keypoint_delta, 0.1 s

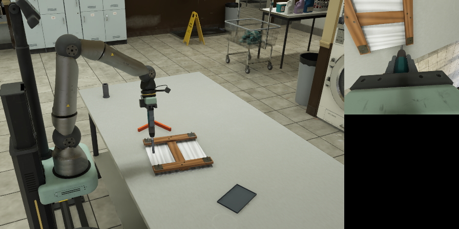R -91 721 1331, 8 94 -32, 23 -33 -92, 27. Base. Camera 919, 0 45 89, 100 0 0

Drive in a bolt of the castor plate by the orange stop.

R501493521498499511494512527
